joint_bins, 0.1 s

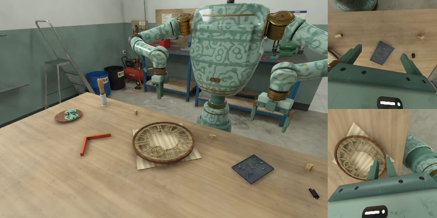R joints 69 54 -84 120 101 -102 -2, 381 -225 194, 1 0 -100, -98 -18 -1, 21. L joints 56 63 -74 120 97 -99 71, 367 290 172, 0 0 -100, 26 97 0, 110. Torso joints 403. Base. Camera 1098 218 578, -75 -44 -49, -50 87 -1

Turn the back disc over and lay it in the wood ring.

134 137 131 130 139 124 122 49 128 128 128 128 128 128 128 255 128 128 128 128
